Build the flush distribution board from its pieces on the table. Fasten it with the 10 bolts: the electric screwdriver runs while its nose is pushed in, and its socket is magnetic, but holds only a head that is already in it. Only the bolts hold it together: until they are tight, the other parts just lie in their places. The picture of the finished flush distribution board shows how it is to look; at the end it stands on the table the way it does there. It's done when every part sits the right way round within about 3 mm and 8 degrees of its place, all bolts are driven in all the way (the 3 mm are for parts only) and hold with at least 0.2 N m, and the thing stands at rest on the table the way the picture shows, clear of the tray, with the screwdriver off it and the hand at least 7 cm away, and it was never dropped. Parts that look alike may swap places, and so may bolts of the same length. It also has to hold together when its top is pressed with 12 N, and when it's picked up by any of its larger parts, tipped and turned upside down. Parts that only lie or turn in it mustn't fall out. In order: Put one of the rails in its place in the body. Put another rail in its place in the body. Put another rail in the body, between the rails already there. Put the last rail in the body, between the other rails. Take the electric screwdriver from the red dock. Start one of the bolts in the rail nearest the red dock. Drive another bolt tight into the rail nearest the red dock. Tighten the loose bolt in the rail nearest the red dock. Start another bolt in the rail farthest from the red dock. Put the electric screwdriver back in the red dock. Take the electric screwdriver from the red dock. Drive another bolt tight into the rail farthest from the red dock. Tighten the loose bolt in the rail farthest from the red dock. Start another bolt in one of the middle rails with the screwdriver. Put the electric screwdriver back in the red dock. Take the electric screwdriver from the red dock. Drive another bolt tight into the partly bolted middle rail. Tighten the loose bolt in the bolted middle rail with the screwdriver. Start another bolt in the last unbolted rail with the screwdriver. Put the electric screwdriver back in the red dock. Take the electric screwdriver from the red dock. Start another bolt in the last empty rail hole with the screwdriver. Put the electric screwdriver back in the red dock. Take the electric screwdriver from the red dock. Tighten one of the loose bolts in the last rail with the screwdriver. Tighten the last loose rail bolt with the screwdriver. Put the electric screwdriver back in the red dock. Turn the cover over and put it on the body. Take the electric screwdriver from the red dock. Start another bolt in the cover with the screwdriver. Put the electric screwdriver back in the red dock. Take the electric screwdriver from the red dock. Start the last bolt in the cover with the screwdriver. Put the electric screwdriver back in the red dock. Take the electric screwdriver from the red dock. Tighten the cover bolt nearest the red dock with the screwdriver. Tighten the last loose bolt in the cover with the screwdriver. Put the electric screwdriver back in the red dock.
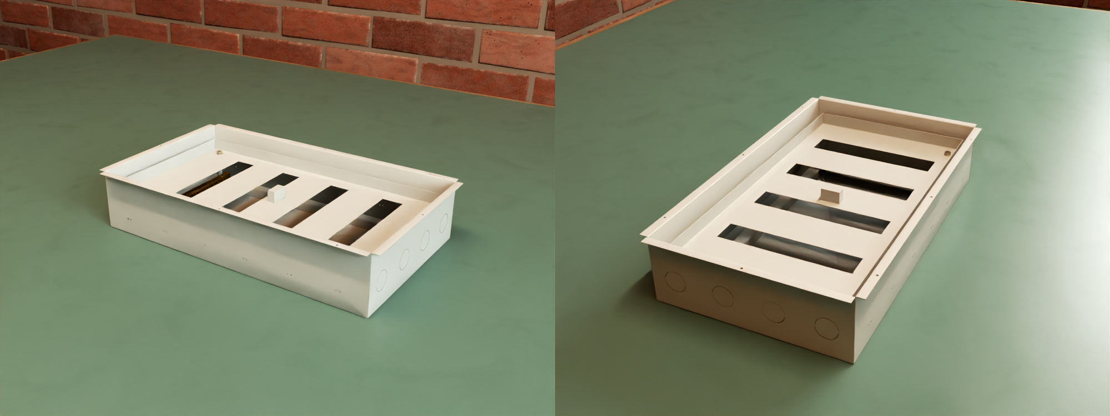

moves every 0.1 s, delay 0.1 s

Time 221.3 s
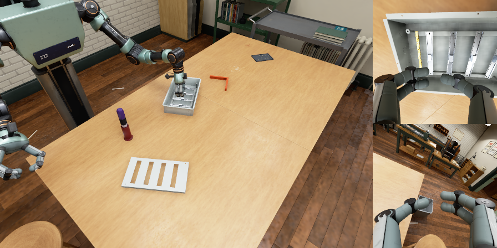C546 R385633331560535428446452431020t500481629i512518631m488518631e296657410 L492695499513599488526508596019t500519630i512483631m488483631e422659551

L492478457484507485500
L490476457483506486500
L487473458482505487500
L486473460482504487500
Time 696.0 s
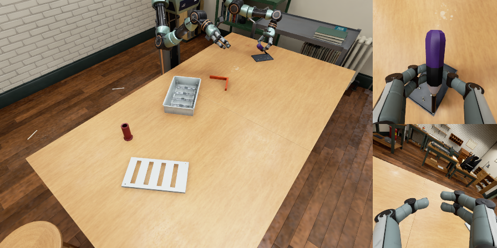C546 R551628508561535429447452430020t500481629i512518631m488518631e463656584 L644697641463584461436507577024t500520646i512479646m488479646e595642704

hold
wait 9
L499499501501500499500
L498500500502500498500
L496501500502500497500
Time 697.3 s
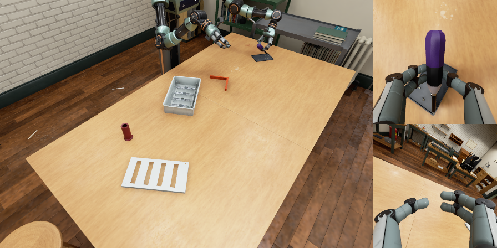C546 R551628508561535429447452430020t500481629i512518631m488518631e463656584 L644697641464585462436507577024t500520646i512479646m488479646e595642703

L496502499503500496500
L496503499502499493500
L495504499499497491500
L495505500496494489500
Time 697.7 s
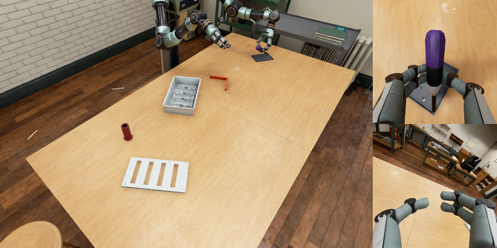C546 R551628508561535429447452430020t500481629i512518631m488518631e463656584 L642699640471589464436510576024t500520646i512479646m488479646e591647704

L496503501493493488500
L497502502492493489500
L498500502491493491500
L498500502490493491500
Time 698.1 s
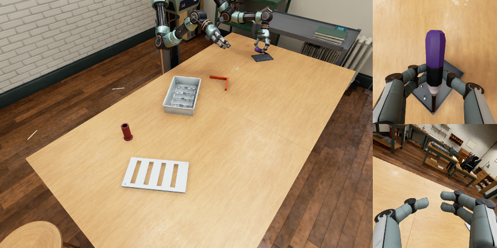C546 R551628508561535429447452430020t500481629i512518631m488518631e463656584 L641701640490588453431528567024t500520646i512479646m488479646e582660712

L498500502489493492500
L498499502489493492500
L498499503489493491500
L498500502490493492500
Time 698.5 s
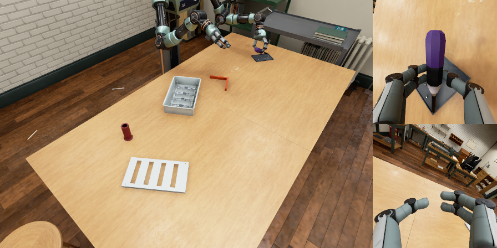C546 R551628508561535429447452430020t500481629i512518631m488518631e463656584 L641701640507579440429547553024t500520646i512479646m488479646e574668722

L498500502490493492500
L499500502490493491500
L499500502490493491500
L498500502489493492500
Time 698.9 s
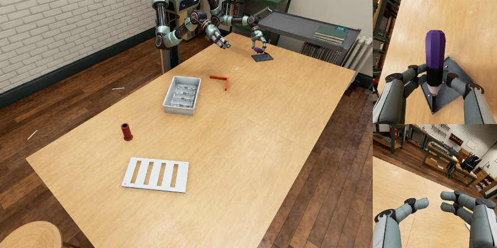C546 R551628508561535429447452430020t500481629i512518631m488518631e463656584 L641701640524567430431563537024t500520646i512479646m488479646e566673730

L498500502489494492500
L498500502490493491500
L499501501490493491500t500476490
L499501501489493491500
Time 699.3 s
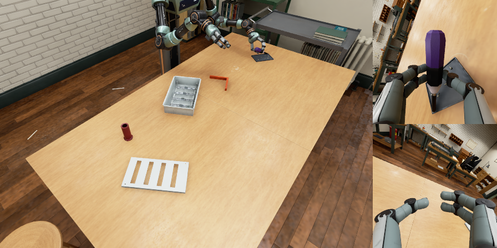C546 R551628508561535429447452430020t500481629i512518631m488518631e463656584 L640701640539552424437575519024t500521646i512479646m488479646e557676735

L499500501489493491500
L498500501491494492500
L498500501492494493500m500517494
L499499501495496496500
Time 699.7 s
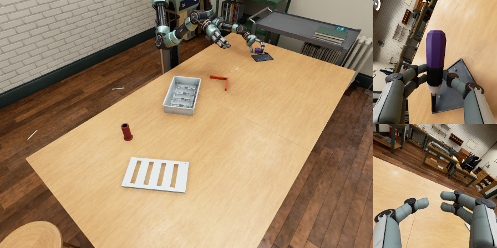C546 R551628508561535429447452430020t500481629i512518631m488518631e463656584 L641702640552535422446584501024t500521646i512479646m488480646e549678736

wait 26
Lt500475489
hold
hold
hold
hold
hold
hold
hold
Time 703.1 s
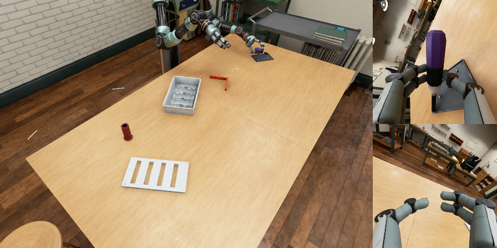C546 R551628508561535429447452430020t500481629i512518631m488518631e463656584 L641702640555532422448585498024t500521646i512479646m488480646e546678736

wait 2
L499498501
L498497500
L497496498
L496495496
L494493492
L491492489
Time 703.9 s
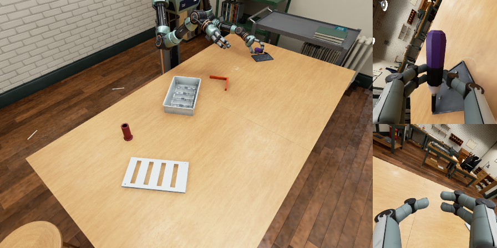C546 R551628508561535429447452430020t500481629i512518631m488518631e463656584 L640701639555532422448585498024t500521646i512479646m488480646e546679735

L491493490
L493494492499499500500
L496495495
hold
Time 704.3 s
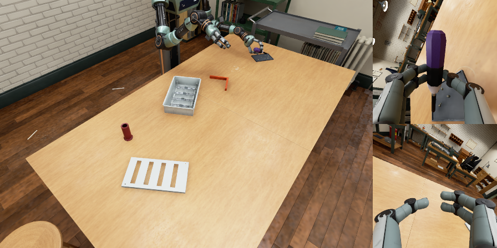C546 R551628508561535429447452430020t500481629i512518631m488518631e463656584 L637699635555531423448585497024t500521646i512479646m488480646e542679731

hold
hold
hold
hold
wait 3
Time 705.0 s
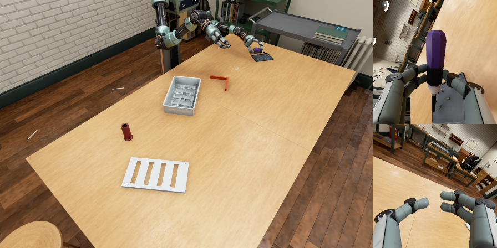C546 R551628508561535429447452430020t500481629i512518631m488518631e463656584 L636699634555531423448585497024t500521646i512479646m488480646e542679730

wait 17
Li500517494
hold
hold
hold
hold
hold
hold
hold
hold
hold
hold
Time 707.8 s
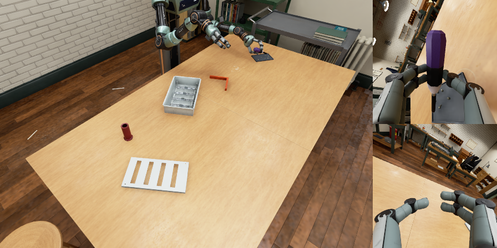C546 R551628508561535429447452430020t500481629i512518631m488518631e463656584 L636699634555531423448585497024t500521646i512479646m488480646e542679730

hold
hold
hold
hold
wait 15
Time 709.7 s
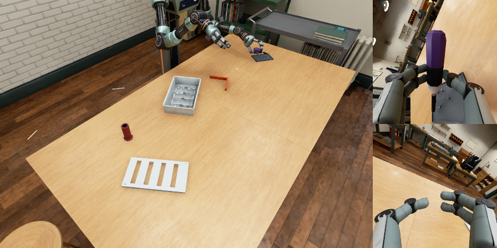C546 R551628508561535429447452430020t500481629i512518631m488518631e463656584 L636699634555531423448585497024t500521646i512479646m488480646e542679730

hold
hold
hold
hold
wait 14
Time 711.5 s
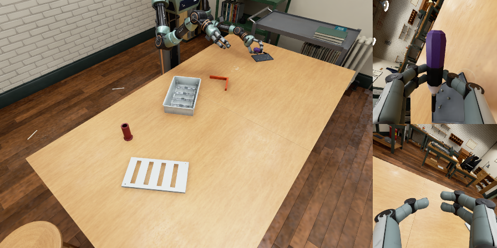C546 R551628508561535429447452430020t500481629i512518631m488518631e463656584 L636699634555531423448585497024t500521646i512479646m488480646e542679730

hold
hold
hold
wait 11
Lt500475488
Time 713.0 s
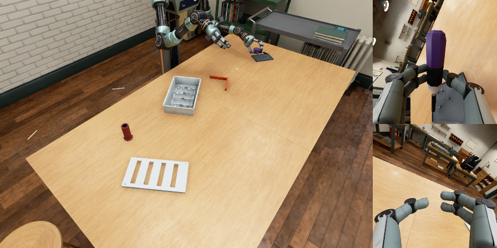C546 R551628508561535429447452430020t500481629i512518631m488518631e463656584 L636699634555531423448585497024t500521646i512479646m488480646e542679730

hold
hold
hold
hold
Lt500475489
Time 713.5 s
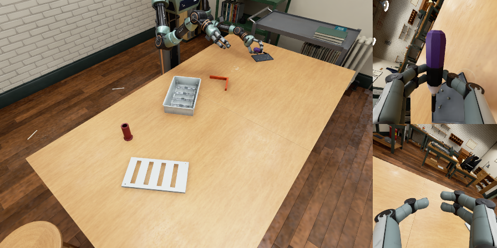C546 R551628508561535429447452430020t500481629i512518631m488518631e463656584 L636699634555531423448585497024t500520646i512479646m488479646e542679730

hold
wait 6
L499498501
L500496499501501499500
L501493498502502499500
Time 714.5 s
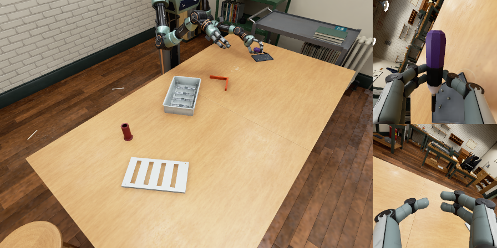C546 R551628508561535429447452430020t500481629i512518631m488518631e463656584 L636698634555531423448585497024t500520646i512479646m488479646e542679730

L502488496503504499500
L503484494504506499500
L503483494504507500500
L502485496505506501500
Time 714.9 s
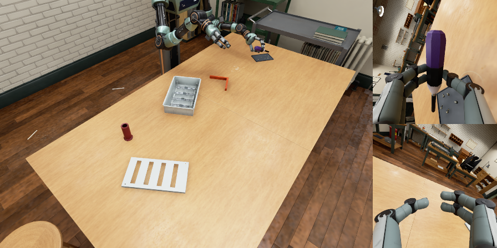C546 R551628508561535429447452430020t500481629i512518631m488518631e463656584 L637694631550535421449586505024t500520646i512479646m488479646e545679729

L500489498504504502500
L499493500502503502500
L499495501
hold
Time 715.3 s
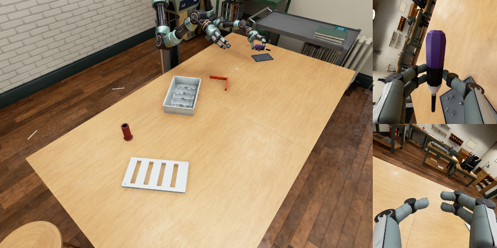C546 R551628508561535429447452430020t500481629i512518631m488518631e463656584 L638690630544540420447584513024t500520646i512479646m488479646e550678728

hold
hold
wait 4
B500499500
B500495500
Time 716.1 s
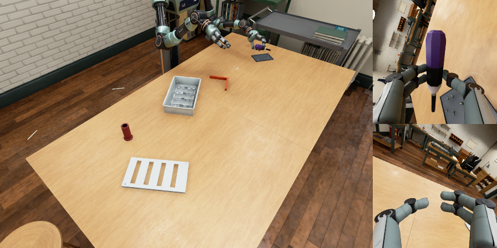C546 R551628508561535429447452430020t500481629i512518631m488518631e463656584 L638690630544540419447584513024t500520646i512479646m488479646e550678728

B499488500
B498481500
B498473500
B498466499
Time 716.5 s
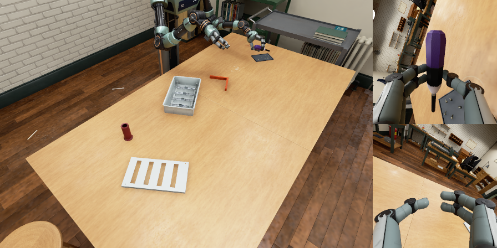C546 R549628505561535429447451430020t500481629i512518631m488518631e460656581 L635690627544540419447584512024t500520646i512479646m488479646e547678725

B497460499
B497455500
B496449500
B496444499
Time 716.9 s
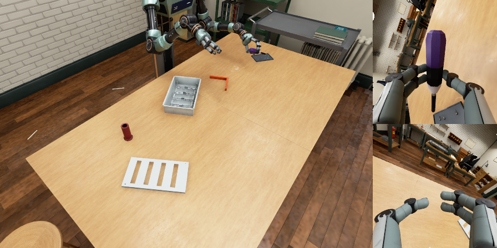C546 R536628493561535429447452430020t500481629i512518631m488518631e448656569 L622690615544540419447584513024t500520646i512479646m488479646e535678712

L498498500 B496440499
B496436499
B495433499
B494431499
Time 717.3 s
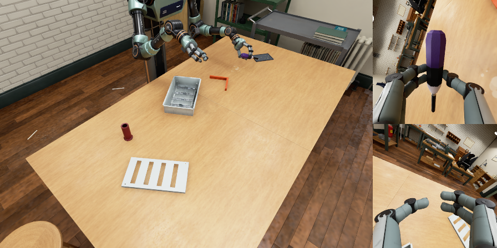C546 R517628474561535429447452431020t500481629i512518631m488518631e429656550 L604690595544540419447584513024t500520646i512479646m488479646e517678693

B494429499
B495430499
B495428499
B495432500
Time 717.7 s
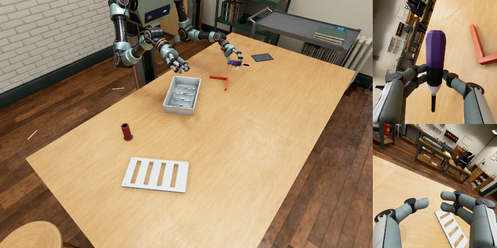C546 R494628451560535429446452431020t500481629i512518631m488518631e407656528 L581690573544540419447584513024t500520646i512479646m488479646e495678671

B495433500
B496435499
B496437499
B496442499
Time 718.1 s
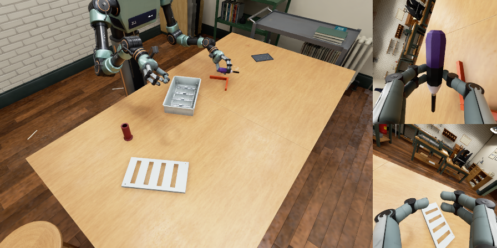C546 R473628430560535429446452431020t500481629i512518631m488518631e385656506 L560690551543540419447584513024t500520646i512479646m488479646e474678649

B496446499
B496452500
B497458500
B497463500
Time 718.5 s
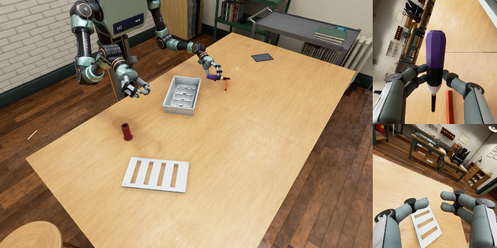C546 R455629412560535429446452431020t500481629i512518631m488518631e369656490 L543690533543540419448584513024t500520646i512479646m488479646e457678632

B498470499
B498477499
B499485500
B500492500
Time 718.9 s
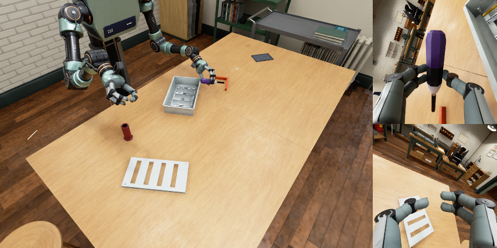C546 R445629402560535428446452431020t500481629i512518631m488518631e359656480 L533690523543540419448584513024t500520646i512479646m488479646e448678623

hold
hold
hold
hold
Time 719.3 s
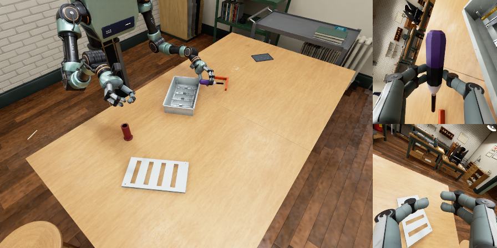C546 R445628401560535428446452431020t500481629i512518631m488518631e357656478 L533690522543540419447584513024t500520646i512479646m488479646e447678621

hold
hold
hold
hold
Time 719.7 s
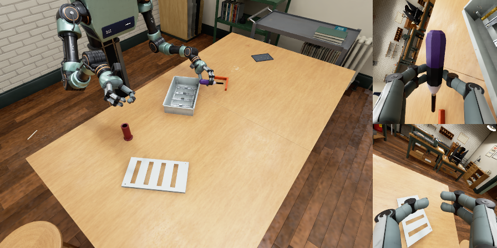C546 R444628401560535428446452431020t500481629i512518631m488518631e357656478 L532690522543540419448584513024t500520646i512479646m488479646e446678621

hold
hold
hold
hold
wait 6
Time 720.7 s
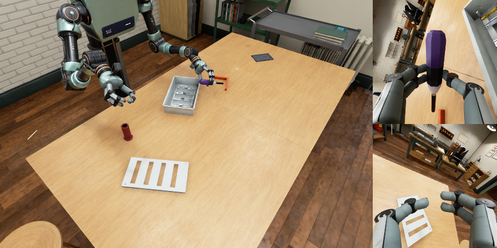C546 R444628401560535428446452431020t500481629i512518631m488518631e357656478 L532690522543540419448584513024t500520646i512479646m488479646e446678621

hold
hold
hold
hold
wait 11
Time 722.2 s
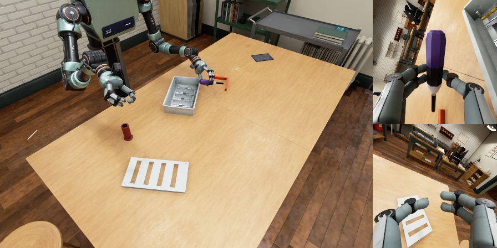C546 R444628401560535428446452431020t500481629i512518631m488518631e357656478 L532690522543540419448584513024t500520646i512479646m488479646e446678621

hold
hold
hold
hold
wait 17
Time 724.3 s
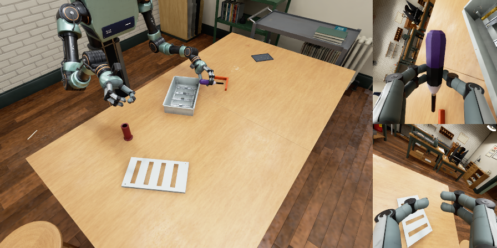C546 R444628401560535428446452431020t500481629i512518631m488518631e357656478 L532690522543540419448584513024t500520646i512479646m488479646e446678621

hold
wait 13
L499498501
L497495502498500501500
L493492503495500503500
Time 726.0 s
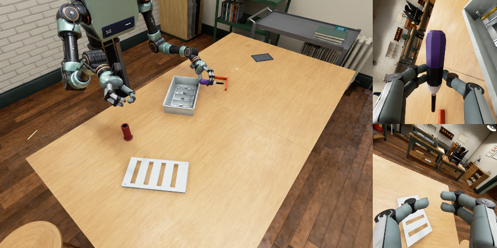C546 R444628401560535428446452431020t500481629i512518631m488518631e357656478 L532690522543540419448584513024t500520646i512479646m488479646e446678621

L487486505492500506500
L482480507489501509500
L477476510486502512500
L471474512484503515500
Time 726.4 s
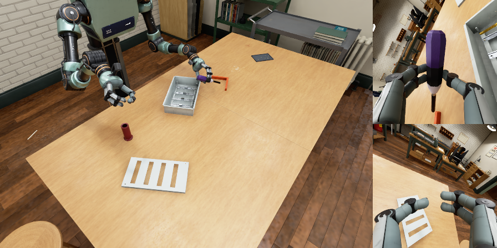C546 R444628401560535428446452431020t500481629i512518631m488518631e357656478 L527685524539534415440580504024t500520646i512479646m488479646e444678626

L467474514484504516500
L466476515486505517500
L464479516488506518500
L463483516489507519500
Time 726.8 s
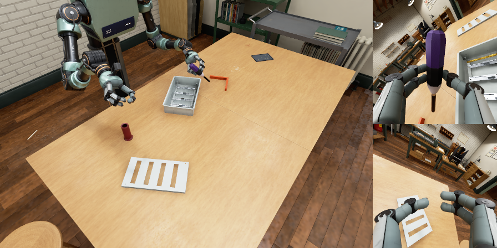C546 R444628401560535428446452431020t500481629i512518631m488518631e357656478 L513674529528522407423563492024t500520646i512479646m488479646e441678638

L463487516490507520500
L463489516492507520500
L465491516494507520500
L467494516495507521500
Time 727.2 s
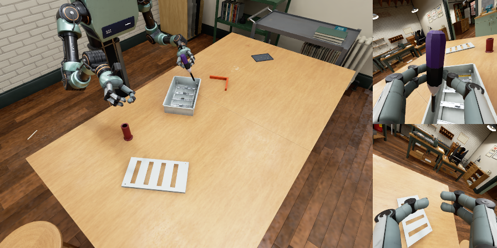C546 R444628401560535428446452431020t500481629i512518631m488518631e357656478 L497668536513514402407536493024t500520646i512479646m488479646e437674652

L472501515496506518500
L477509513497504515500
L484518509498503511500
L491524505499502506500
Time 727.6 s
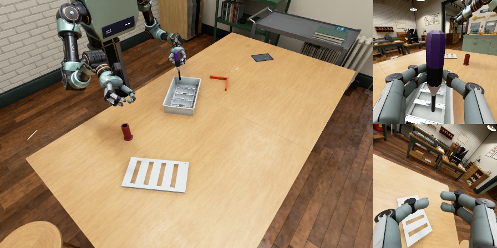C546 R444628401560535428446452431020t500481629i512518631m488518631e357656478 L484669542501510401400508500024t500520646i512479646m488479646e434670663

L496525502
L499520501
L499513501500500500500
L499507501
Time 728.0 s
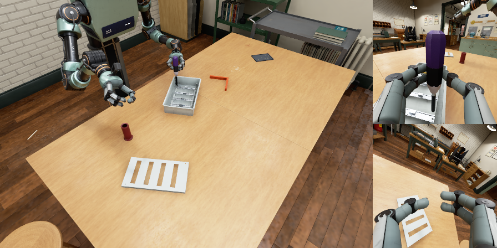C546 R444628401560535428446452431020t500481629i512518631m488518631e358656478 L482679543499510400400503501024t500520646i512479646m488479646e429671661

hold
hold
hold
hold
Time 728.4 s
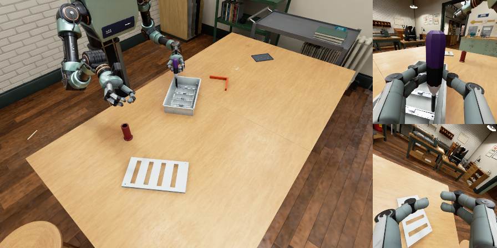C546 R444628401560535428446452431020t500481629i512518631m488518631e357656478 L482681543499510400400502501024t500520646i512479646m488479646e428671660

hold
hold
hold
hold
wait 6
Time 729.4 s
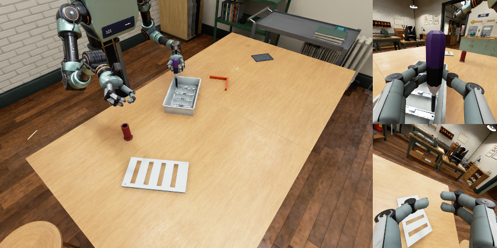C546 R444628401560535428446452431020t500481629i512518631m488518631e357656478 L482681543499510400400502501024t500520646i512479646m488479646e428671660

hold
hold
hold
hold
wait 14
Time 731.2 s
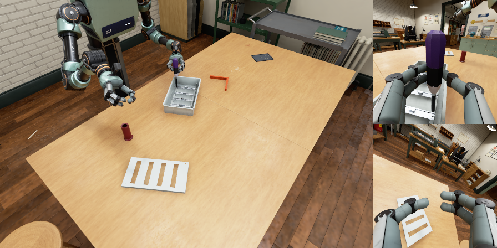C546 R444628401560535428446452431020t500481629i512518631m488518631e357656478 L482681543499510400400502501024t500520646i512479646m488479646e428671660

hold
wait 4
L499499502
L500500504
L500500505
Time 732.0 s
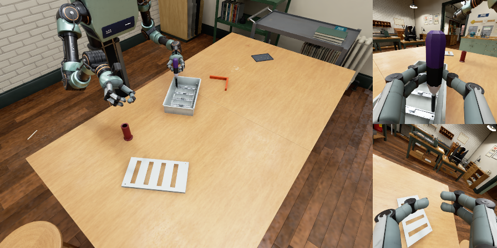C546 R444628401560535428446452431020t500481629i512518631m488518631e357656478 L482681543499510400400502501024t500520646i512479646m488479646e428671660

L500500506
L499501505
L499502503
hold
